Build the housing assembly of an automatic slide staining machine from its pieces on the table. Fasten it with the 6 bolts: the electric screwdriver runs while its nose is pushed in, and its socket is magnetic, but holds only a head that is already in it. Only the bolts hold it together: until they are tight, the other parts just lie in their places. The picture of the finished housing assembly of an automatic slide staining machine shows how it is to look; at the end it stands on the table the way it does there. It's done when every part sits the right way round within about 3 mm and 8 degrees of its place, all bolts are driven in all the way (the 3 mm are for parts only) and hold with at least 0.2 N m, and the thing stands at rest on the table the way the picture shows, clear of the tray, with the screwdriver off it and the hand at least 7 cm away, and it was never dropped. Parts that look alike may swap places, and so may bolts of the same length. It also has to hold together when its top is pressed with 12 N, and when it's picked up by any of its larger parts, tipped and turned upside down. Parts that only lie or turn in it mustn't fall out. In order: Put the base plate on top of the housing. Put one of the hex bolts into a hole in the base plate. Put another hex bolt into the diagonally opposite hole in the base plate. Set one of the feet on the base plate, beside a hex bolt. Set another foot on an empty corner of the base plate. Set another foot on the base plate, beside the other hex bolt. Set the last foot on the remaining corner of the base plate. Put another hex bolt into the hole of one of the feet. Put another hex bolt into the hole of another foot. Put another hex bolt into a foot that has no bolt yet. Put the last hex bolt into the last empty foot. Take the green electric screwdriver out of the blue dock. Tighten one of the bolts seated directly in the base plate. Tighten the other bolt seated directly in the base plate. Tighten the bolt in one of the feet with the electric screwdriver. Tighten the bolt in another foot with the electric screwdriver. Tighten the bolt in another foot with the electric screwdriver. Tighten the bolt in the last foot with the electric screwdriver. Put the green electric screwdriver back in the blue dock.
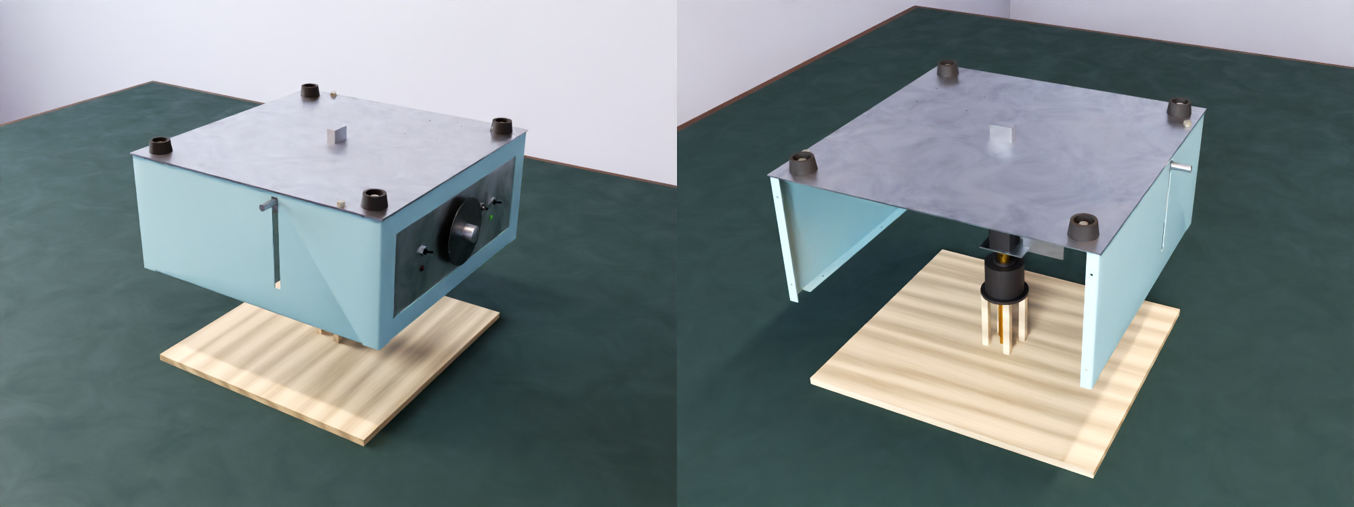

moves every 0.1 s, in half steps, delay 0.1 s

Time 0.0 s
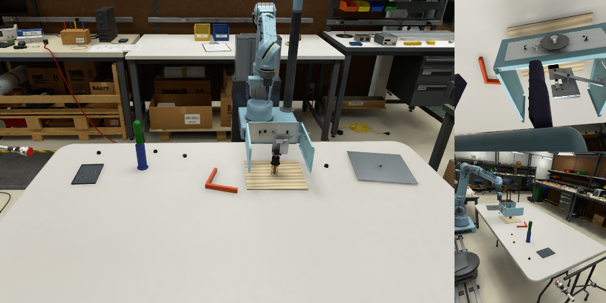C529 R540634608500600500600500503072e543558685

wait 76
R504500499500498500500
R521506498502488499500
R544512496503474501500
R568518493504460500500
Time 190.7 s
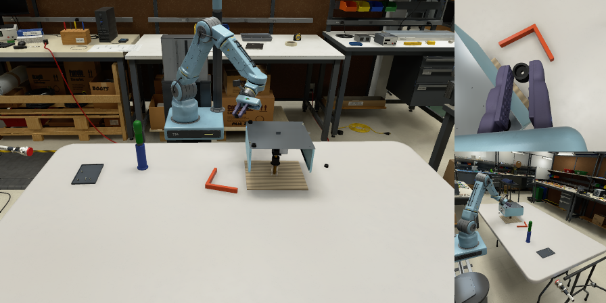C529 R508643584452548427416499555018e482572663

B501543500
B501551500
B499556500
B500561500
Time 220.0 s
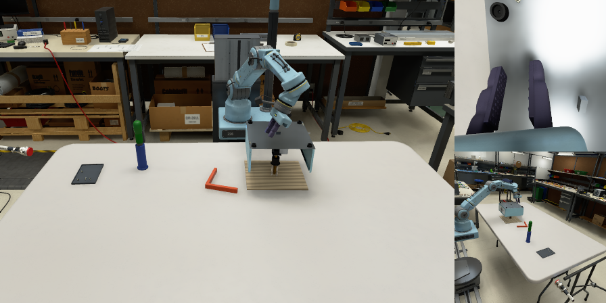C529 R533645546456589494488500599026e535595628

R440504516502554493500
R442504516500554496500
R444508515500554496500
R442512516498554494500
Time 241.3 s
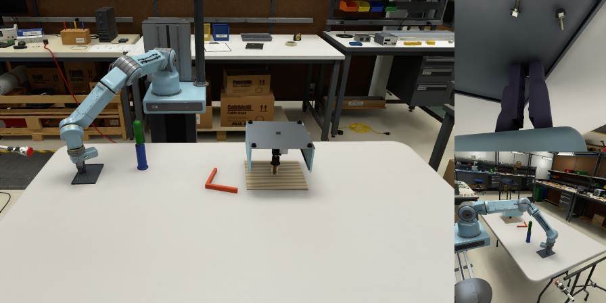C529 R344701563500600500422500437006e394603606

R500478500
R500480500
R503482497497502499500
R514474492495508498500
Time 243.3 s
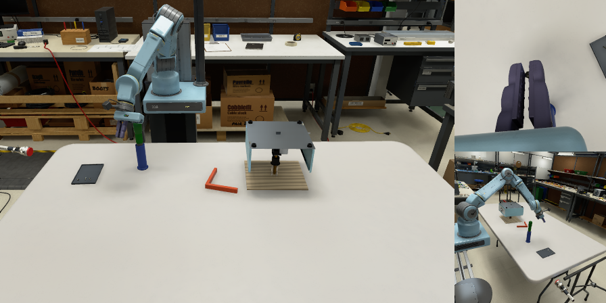C529 R400646541480575438405500531006e444556627

R585470470476536511500
R589478470475536514500
R590482472476536516500
R593492469479534517500
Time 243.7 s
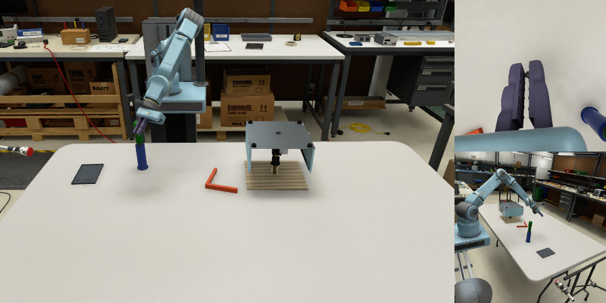C529 R419640535456561434417500556006e463562632

R589500468480534516500
R585502470482532515500
R574500476486526514500
R557500482490520512500
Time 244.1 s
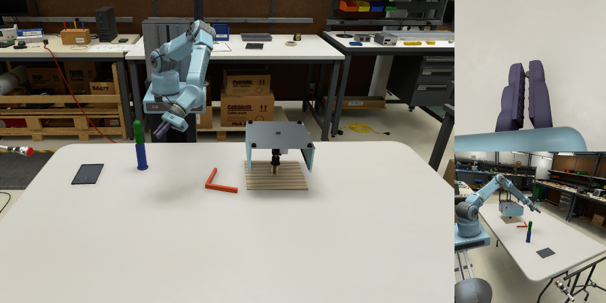C529 R438640529435547440432500574006e473575630

R536500488493514509500e507538485
R519500495
R504500499499502503500
hold
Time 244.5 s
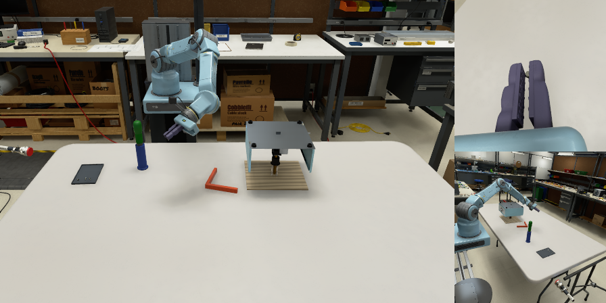C529 R443640528429542443437500578006e474580629

hold
hold
B500501500
B500506500
B500514500
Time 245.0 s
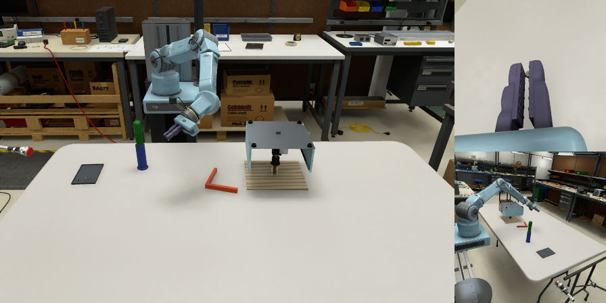C529 R443640528429541443437500578006e475580629

B500522500
R502500499 B500528500
B501535500
B501541500
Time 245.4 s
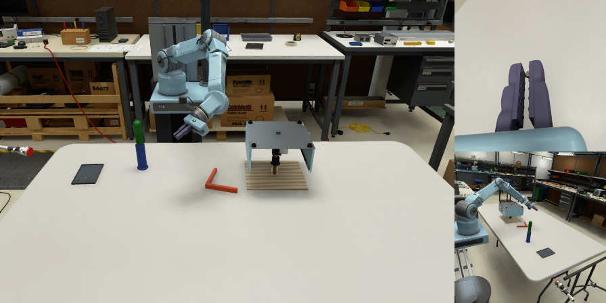C529 R455640528429541443437500578006e487580629

B500547500
B500552500
B500558499
B500561499
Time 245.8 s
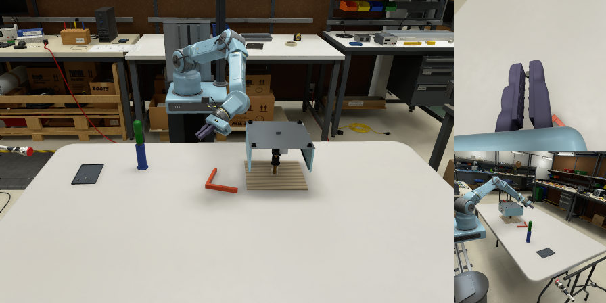C529 R478640529429541443437500578006e509580629

B501564500
B501566500
B500568500
B500568500
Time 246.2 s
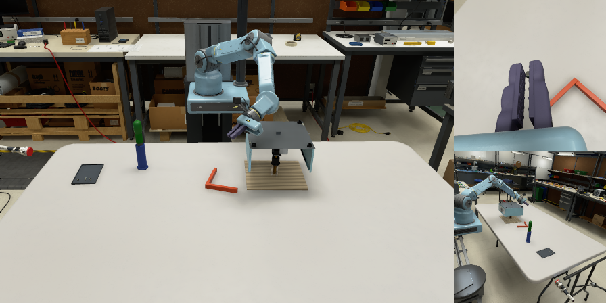C529 R507640529429541443438500578006e538580630

B500568500
B500568500
B501567500
B501564500
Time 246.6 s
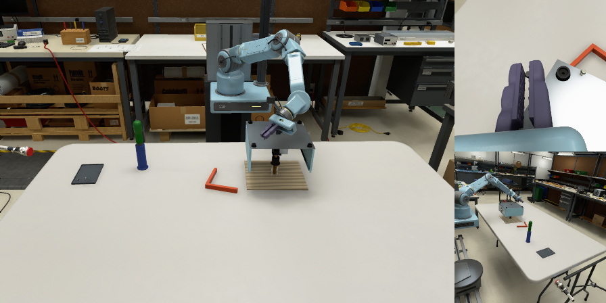C529 R537640530429541443438500578006e568580631

B500559500
B500554500
B500551499
B500545499
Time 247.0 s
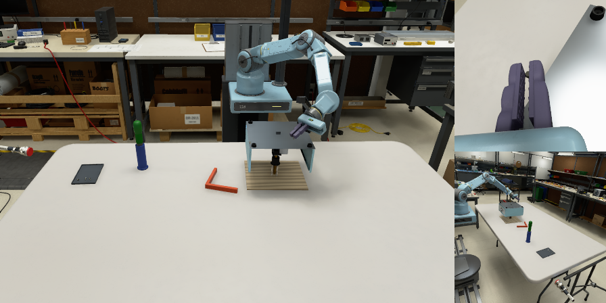C529 R562640531429541443438500578006e593580631

B500539500
B500532500
B500526500
B500519500
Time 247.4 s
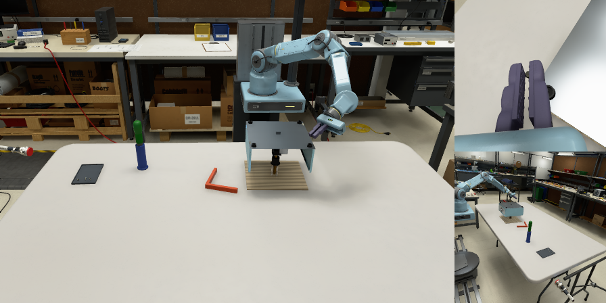C529 R576640531429541443438500578006e608580632

B500511500
hold
hold
hold
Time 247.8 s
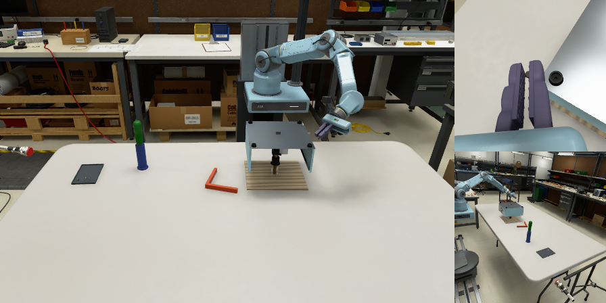C529 R579640531429541443438500578006e610580632

hold
hold
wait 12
R499502503499500503500
R492506507495500508500
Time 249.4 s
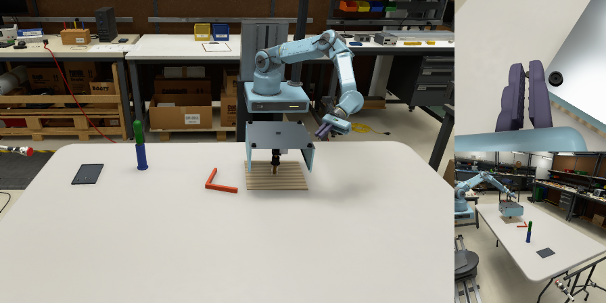C529 R579640531428541443438500578006e611581632

R485510512488500513500
R480512516484500519500
R479516519484500521500
R484520515487500518500
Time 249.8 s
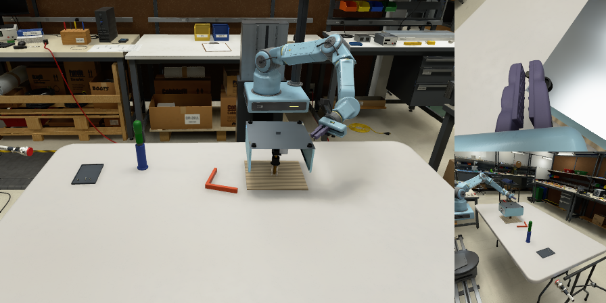C529 R575643535424525440438500578006e619588635

R491520510490500512500
R496520506
R498516501
R499510498
